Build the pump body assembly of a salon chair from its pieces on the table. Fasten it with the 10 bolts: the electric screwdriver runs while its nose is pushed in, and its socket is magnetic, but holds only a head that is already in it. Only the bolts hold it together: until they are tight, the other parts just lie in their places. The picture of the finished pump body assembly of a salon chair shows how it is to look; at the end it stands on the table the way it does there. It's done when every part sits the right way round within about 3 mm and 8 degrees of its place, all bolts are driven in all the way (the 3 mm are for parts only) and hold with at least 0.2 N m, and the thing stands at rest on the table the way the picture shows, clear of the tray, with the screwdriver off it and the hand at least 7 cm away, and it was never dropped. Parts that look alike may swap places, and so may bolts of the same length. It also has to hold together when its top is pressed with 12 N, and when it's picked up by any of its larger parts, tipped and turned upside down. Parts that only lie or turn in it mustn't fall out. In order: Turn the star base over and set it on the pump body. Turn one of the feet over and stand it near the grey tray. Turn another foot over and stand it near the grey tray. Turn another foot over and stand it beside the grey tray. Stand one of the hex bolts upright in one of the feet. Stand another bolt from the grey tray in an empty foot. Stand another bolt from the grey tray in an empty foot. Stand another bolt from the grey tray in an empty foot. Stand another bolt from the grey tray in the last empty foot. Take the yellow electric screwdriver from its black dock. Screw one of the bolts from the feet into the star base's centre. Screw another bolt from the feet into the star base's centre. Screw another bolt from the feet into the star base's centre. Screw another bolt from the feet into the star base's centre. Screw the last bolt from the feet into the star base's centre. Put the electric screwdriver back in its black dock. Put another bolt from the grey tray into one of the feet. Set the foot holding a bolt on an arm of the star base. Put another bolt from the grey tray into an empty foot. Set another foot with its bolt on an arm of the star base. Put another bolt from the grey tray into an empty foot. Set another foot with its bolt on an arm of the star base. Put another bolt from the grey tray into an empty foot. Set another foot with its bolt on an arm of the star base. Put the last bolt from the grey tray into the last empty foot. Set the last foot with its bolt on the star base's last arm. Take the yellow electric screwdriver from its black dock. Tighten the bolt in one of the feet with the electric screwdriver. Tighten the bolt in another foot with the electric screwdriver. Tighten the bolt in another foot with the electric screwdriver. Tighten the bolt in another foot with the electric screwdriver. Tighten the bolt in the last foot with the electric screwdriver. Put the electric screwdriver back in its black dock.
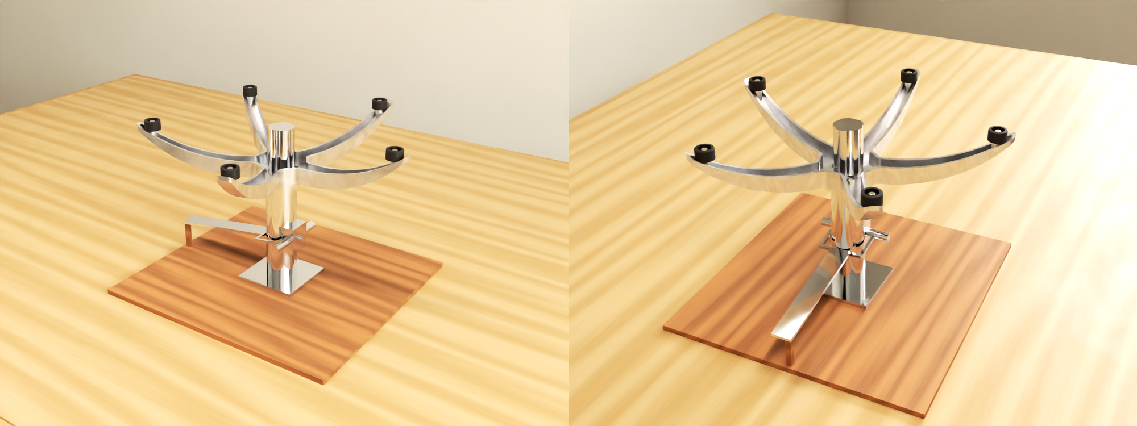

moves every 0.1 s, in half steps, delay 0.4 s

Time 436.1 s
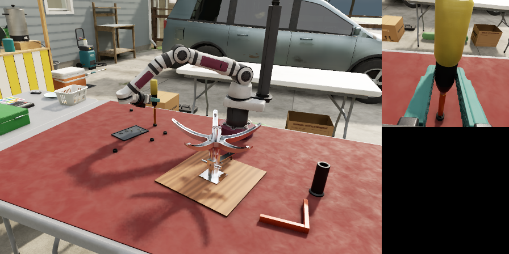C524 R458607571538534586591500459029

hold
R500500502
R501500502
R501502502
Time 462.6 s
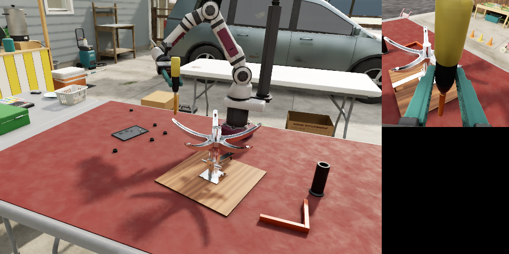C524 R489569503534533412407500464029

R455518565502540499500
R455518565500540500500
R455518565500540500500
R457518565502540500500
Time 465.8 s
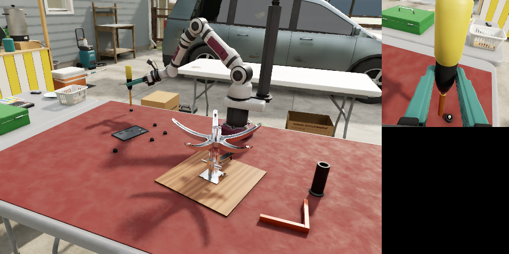C524 R416601613407535509510500600029

hold
hold
hold
hold
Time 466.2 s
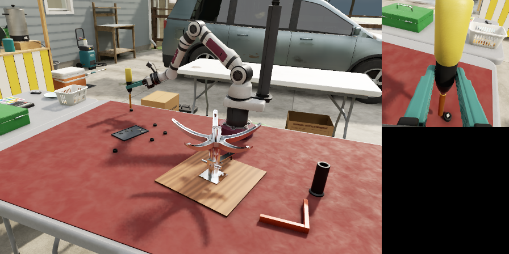C524 R415604614407535509510500600029

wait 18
R500498506
R500498515
R501498521
R502500523
R502504517
R500508506
R500508500
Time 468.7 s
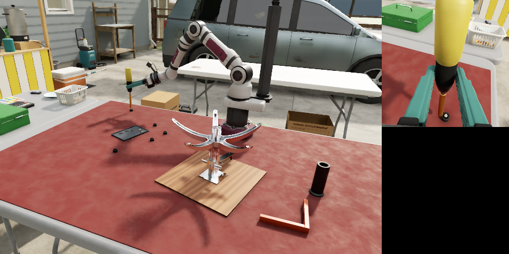C524 R415604616407535509510500600029

R498508500
R498506501
R498506501
hold
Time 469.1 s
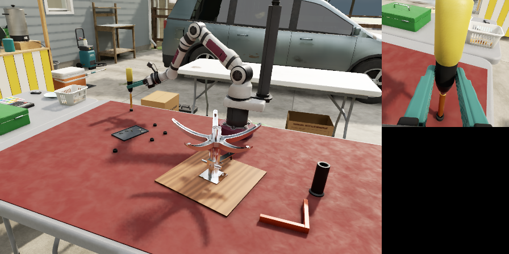C524 R416605618407535509510500600029

R500504500
hold
R500506500
hold
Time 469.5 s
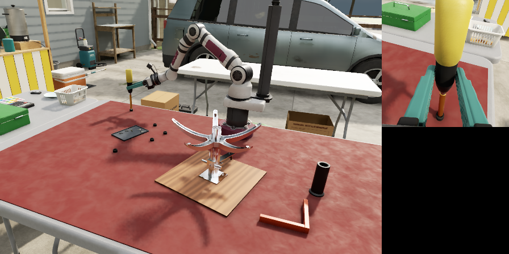C524 R415606619407535509510500600029

R502508499
hold
R500508500
hold
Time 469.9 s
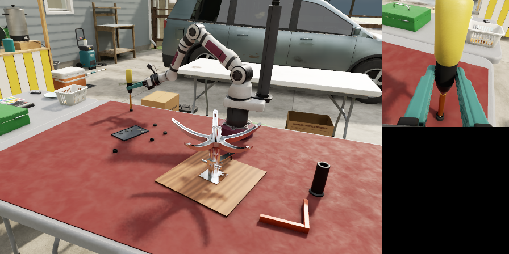C524 R415607619406534509510500600029

R500504500
R500498500
R500490500
R500486498502498500500
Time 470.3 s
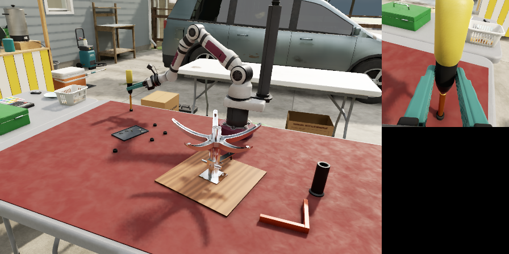C524 R415608619407534509510500600029

R500484498501492502500
R500484498500482502500
R500482498500474502500
R504486493500468500500
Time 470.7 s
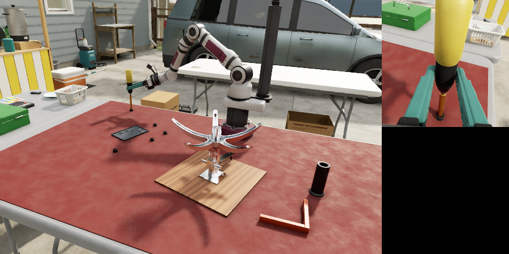C524 R415606619407535509510500600029

R507492487500466500500
R510498484500466502500
R511500482500468502500
R510500484500474502500
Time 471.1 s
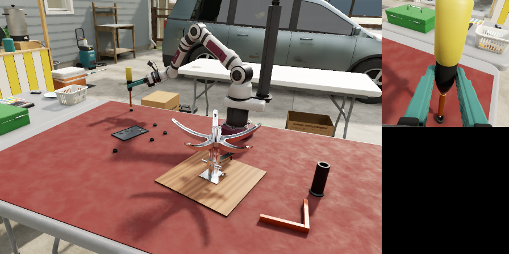C524 R415603618406534496496500600029

R507500487500482500500
R504500493
hold
hold
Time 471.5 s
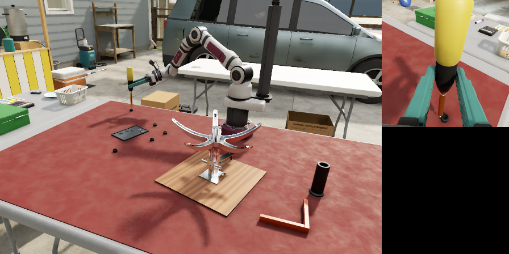C524 R418603615409534475473500596029

hold
hold
hold
hold
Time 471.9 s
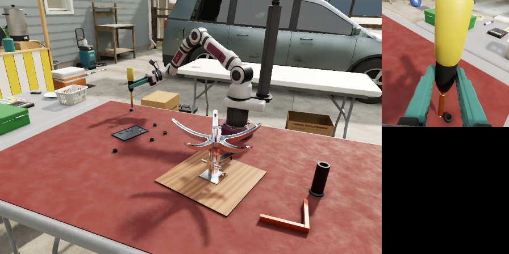C524 R418603613411534470468500595029

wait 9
R500500500500498502500
hold
hold
hold
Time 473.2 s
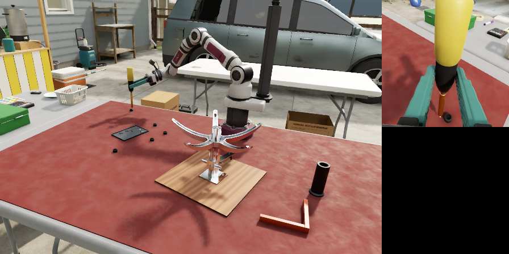C524 R418603613411534470468500595029

hold
hold
hold
hold
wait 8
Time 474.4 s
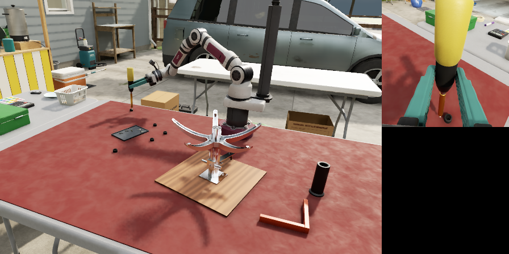C524 R418603613411533469467500594029

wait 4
R502494499
R503484497
R509476488
R517474475
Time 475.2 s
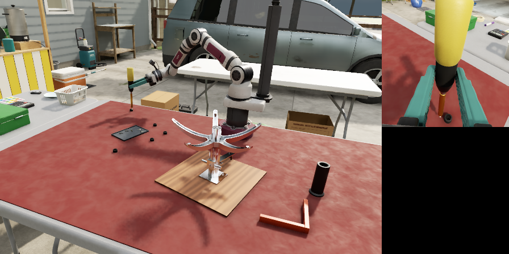C524 R418603613411533469467500594029

R530474456500496500500
R543474437500492500500
R553472421500486500500
R560470410500478500500
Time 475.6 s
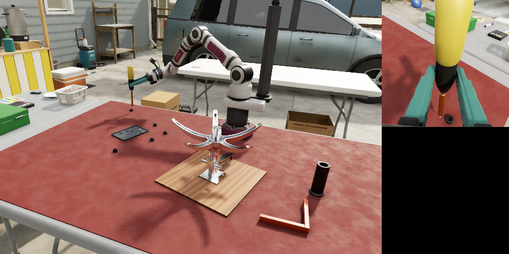C524 R420600612411533469467500595029

R563472405500470500500
R564474403498464500500
R563474405498460500500
R565474405498458500500
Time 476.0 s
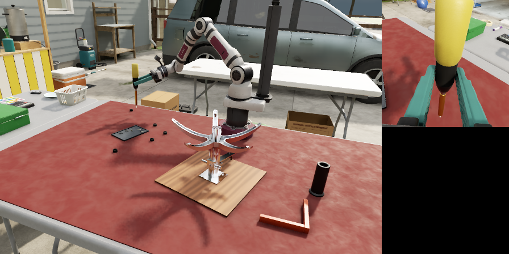C524 R429595598413533465462499593029

R565474407500456500500
R565474407498456500500
R565474407498458500500
R565474407498458501500
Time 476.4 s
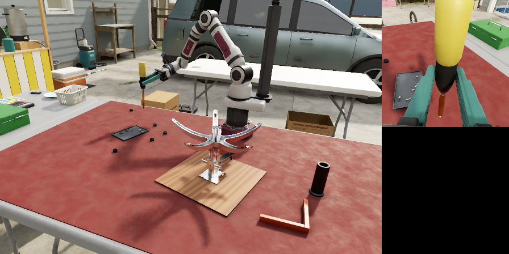C524 R442589579423534445441499581029

R567474408498458501500
R566474409498458500500
R566472409500458500500
R566472409500458500500
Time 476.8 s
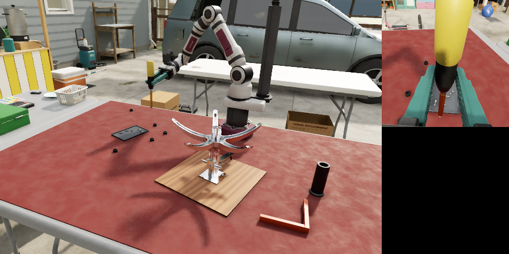C524 R454584563440534428423500564029

R566472409498458500500
R566472409498458500500
R566472411498458500500
R568472412498458500500
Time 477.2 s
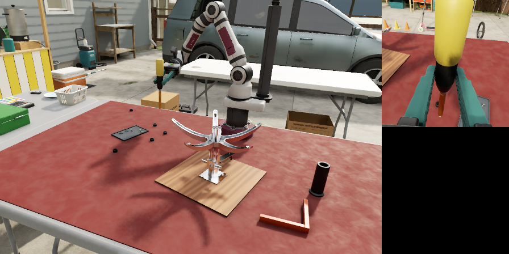C524 R469578542465534413407499537029

R565472413498458500500
R565472413498460500500
R565472413498460500500
R567470414498460500500
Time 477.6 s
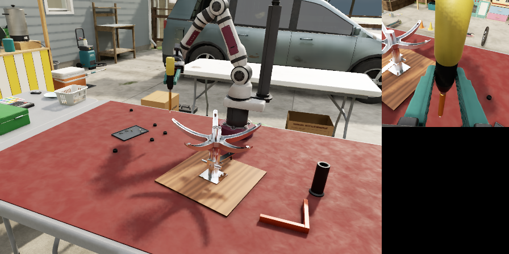C524 R481574526488534407401499513029

R567472414498458500500
R565470413498460500500
R563470415496460499500
R565470415496460499500
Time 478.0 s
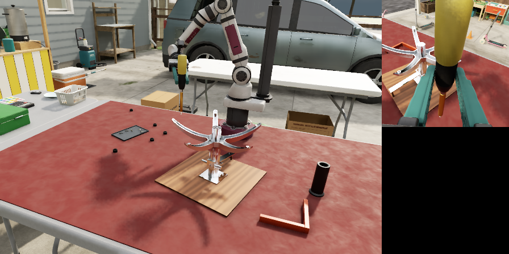C524 R494568508514534407401500485029

R565470415498464500500
R565472415498468500500
R563472415498474500500
R560476416498480500500
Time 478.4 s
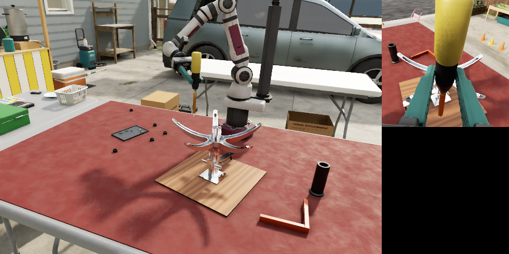C524 R507563491540534415410500457029

R552480424498486500500
R542488439499492498500
R533498453499496498500
R525508465
